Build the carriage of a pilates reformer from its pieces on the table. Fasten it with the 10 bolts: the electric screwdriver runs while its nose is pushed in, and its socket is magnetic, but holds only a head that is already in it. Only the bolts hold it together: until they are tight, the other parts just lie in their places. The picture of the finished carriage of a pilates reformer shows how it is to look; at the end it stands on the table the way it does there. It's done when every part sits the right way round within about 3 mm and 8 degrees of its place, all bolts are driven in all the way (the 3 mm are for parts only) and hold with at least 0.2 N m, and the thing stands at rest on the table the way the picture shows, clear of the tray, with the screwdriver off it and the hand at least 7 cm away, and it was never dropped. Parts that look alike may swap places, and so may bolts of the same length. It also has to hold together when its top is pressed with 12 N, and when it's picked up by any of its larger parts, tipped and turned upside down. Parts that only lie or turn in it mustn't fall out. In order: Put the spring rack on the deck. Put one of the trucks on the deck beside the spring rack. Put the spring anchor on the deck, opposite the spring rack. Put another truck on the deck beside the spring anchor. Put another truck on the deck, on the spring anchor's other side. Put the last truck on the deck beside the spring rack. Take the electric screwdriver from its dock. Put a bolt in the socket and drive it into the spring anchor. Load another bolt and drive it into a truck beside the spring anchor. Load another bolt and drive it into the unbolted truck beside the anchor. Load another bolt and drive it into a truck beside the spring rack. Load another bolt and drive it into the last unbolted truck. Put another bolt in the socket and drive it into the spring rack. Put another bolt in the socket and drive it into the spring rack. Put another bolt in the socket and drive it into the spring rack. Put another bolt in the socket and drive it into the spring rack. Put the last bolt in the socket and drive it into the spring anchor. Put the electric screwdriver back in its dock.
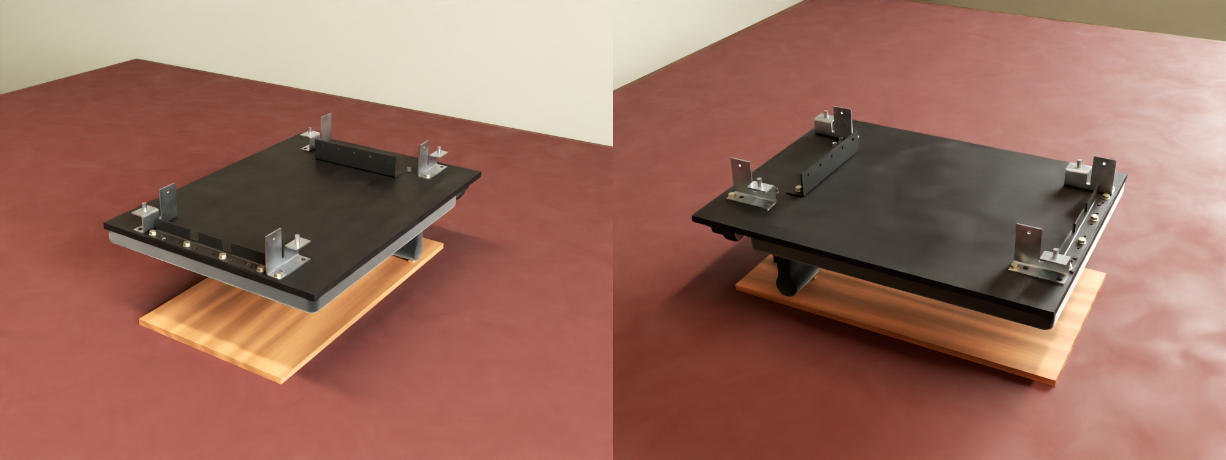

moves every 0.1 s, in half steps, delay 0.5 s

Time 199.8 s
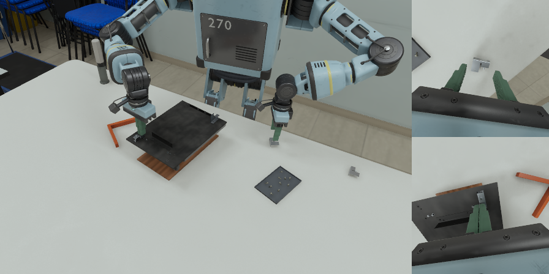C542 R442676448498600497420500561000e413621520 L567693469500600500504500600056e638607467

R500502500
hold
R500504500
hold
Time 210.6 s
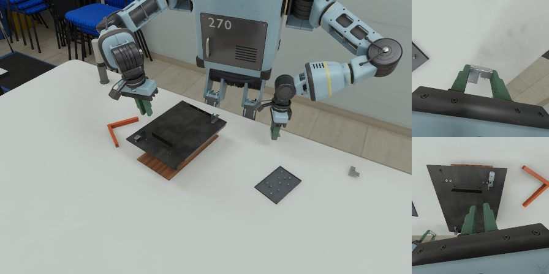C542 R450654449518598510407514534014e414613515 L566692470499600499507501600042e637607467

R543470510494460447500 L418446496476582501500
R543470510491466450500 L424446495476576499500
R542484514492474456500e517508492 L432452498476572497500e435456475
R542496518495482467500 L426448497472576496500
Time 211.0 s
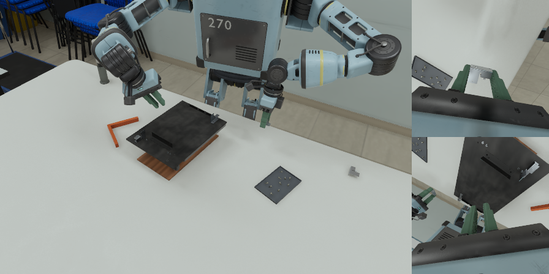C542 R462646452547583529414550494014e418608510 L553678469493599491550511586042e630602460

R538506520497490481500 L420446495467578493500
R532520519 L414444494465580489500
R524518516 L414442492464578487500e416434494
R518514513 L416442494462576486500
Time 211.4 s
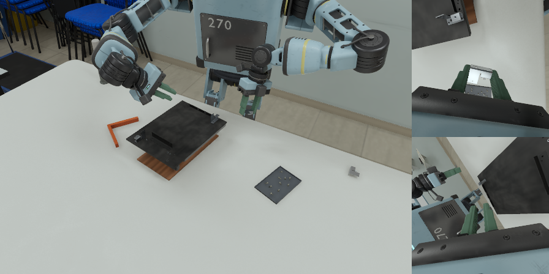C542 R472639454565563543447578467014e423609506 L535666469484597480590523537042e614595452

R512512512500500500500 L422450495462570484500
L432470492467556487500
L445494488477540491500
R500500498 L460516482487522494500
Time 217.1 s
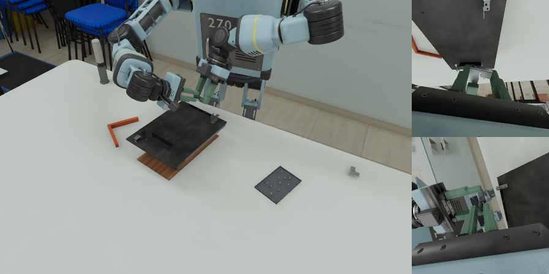C542 R491646464573547549467588465014e424619509 L493650463464584460561489422042e576575450

hold
hold
R500500500502500500500
L500498500
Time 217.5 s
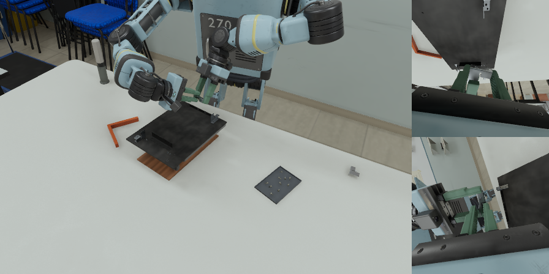C542 R491647464573547549467588465014e424620510 L493649463464584460561489422042e576575450

hold
hold
hold
hold
hold
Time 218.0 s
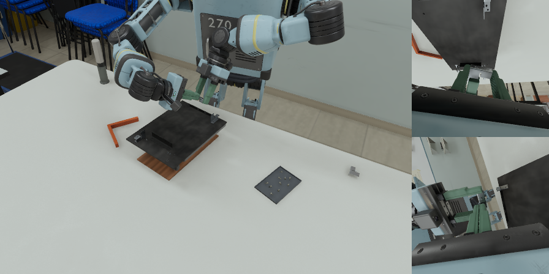C542 R491647464573548549467587464000e424620510 L493650463464585461561490421042e576575450

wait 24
L500498500498500502514
hold
hold
hold
hold
hold
hold
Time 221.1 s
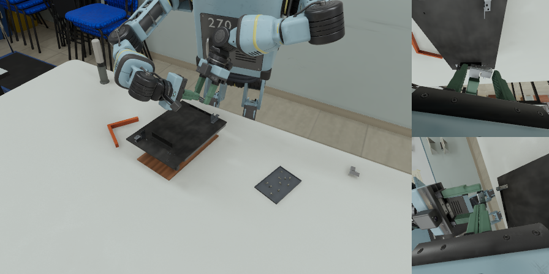C542 R491647464573548549467587464000e424620510 L493649463463584461561490421056e576575450

hold
L502498500
R498498500 L505490505
L508480511
R493490495 L518470515500498500500
R484482488 L530466516502494500500
R476478482496498499500 L545474510508486503500
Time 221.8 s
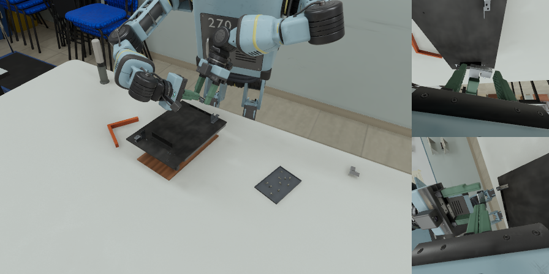C542 R491647464573547549467588465000e425620510 L493649463463584460561489421056e576575450

R471478478494496499500 L563490499514478504500e561492499
R470484469484490500500 L578508489520472505500
R469492463467482501500 L588522480523466507500
R474510458451472503500 L586530478523462507500
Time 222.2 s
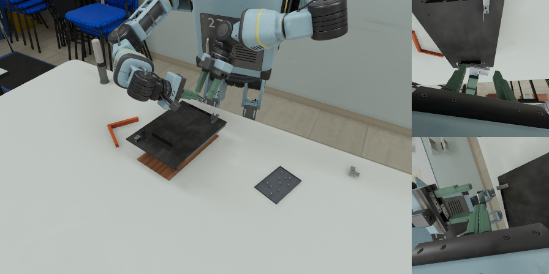C542 R490645464573547549467588465000e424620509 L497644465463584460562490422056e578572450

R476522454439462503500 L580526477520464505500
R479530452435452505500 L580528479520464505500
R479532450434448507500 L586530478520462505500e595522528
R479530450438444509500 L592532477521460505500
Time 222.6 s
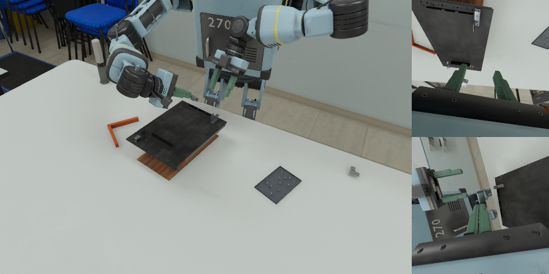C542 R483641458570552549470584454000e426615506 L511643464467587463575501434056e591570450

R477530450442440512500 L592532477521458505500
R479526450447440515500 L592534477520458503500
R481524453455442516500 L591532473518458501500e578516550
R478522454461440519500 L589530472518456501500
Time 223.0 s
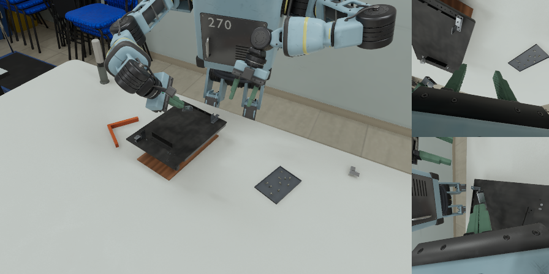C542 R478647448555574539489553416000e430609502 L530650459473591469590513459056e613578452

R475526452462434523500 L591530475518456501500
R478526454464436523500 L592530477516456500500
R483532461473444522500 L594530477516456498500
R488536470481458518500 L588528478514460498500
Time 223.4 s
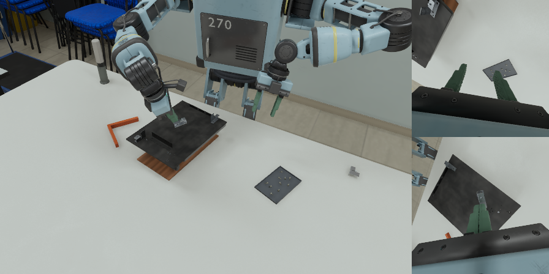C542 R473653437532592524527515405000e434604499 L550657454478595476598520492056e634583461

R493538481488474512500 L582526477512462498500
R495544491493488507500 L582526477513462496500
R498548498498496502500 L586528478513458496500
R500540500 L588528478513456496500
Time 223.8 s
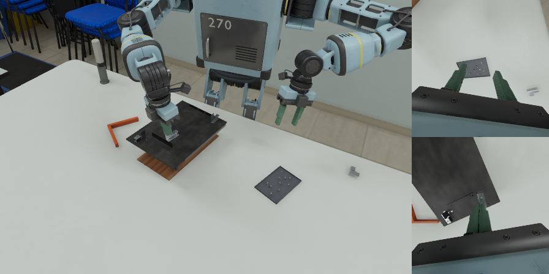C542 R468659427509599508567500426000e438602496 L571664448485597483594519528056e649586474

R502528500 L592530479513456494500
R500516502 L590532479511458494500
L588532478509460493500
L580534479507470495500
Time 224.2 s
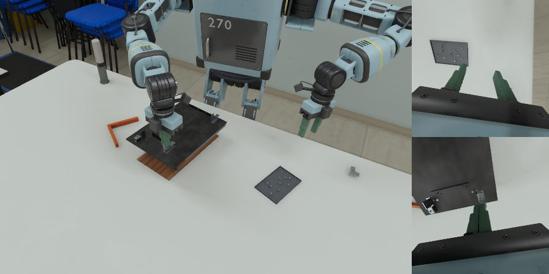C542 R467668423500600501579501439000e441604495 L590670443491599490581513556056e657589484

L569538482505480497500
L559540486503488496500e499500496
L548538489
L544534488
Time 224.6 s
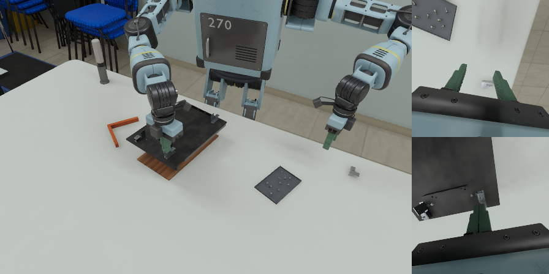C542 R467673423500600501579500439000e442607496 L610677438497600497559504581056e661590489

L544534490
L538528489
L527520494
L515510496
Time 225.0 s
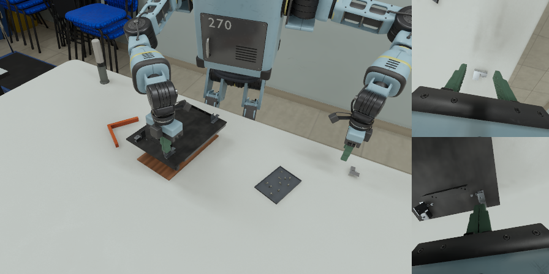C542 R467673423500600501579500439000e442607496 L624685435500600500547500588056e661591490

hold
hold
hold
hold
